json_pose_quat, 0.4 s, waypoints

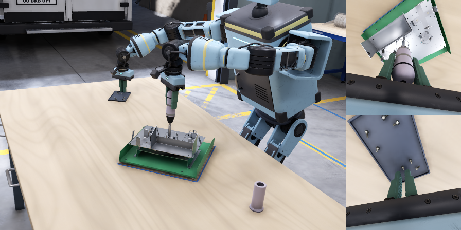R 476 -623 785, -5 -5 -100, 71 -70 0, 9. L 567 139 999, -2 0 -100, 1 -100 0, 36. Base. Camera 1226 1378 1546, -44 -81 -39, -89 45 6
{"right": {"position": [0.476, -0.623, 0.785], "rotation": [0.012, 0.922, 0.386, -0.031], "gripper": 0.009}, "left": {"position": [0.567, 0.139, 0.999], "rotation": [0.000, -1.000, -0.003, 0.008], "gripper": 0.036}, "base": [0.000, 0.000, 0.000]}

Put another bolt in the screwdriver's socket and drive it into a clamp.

{"right": {"position": [0.479, -0.623, 0.776], "gripper": 0.012}, "left": {"position": [0.569, 0.140, 0.998], "gripper": 0.000}}
